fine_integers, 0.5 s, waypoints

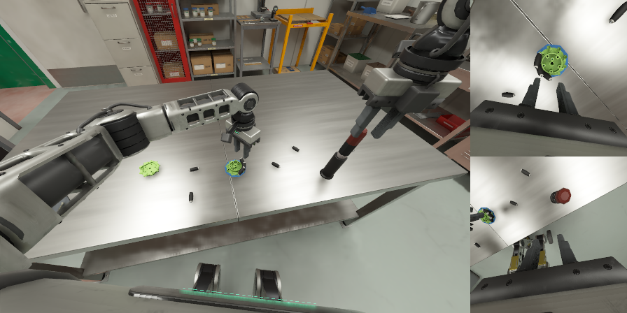R 405 -260 269, 0 0 -100, 0 -100 0, 34. L 496 16 73, 0 -1 -100, 66 75 -1, 34. Base. Head 5 50. Camera 117 7 498, 64 6 -77, 9 -100 0
40489,-25953,26943,31401,-8,3,3448,49592,1638,7343,-11136,-29370,89,3352,0,0,0,880,8738

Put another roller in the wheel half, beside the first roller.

40486,-25948,26946,31401,-7,0,3448,48672,4398,8515,-5457,-29822,-149,3352,-1,2,3,880,8731
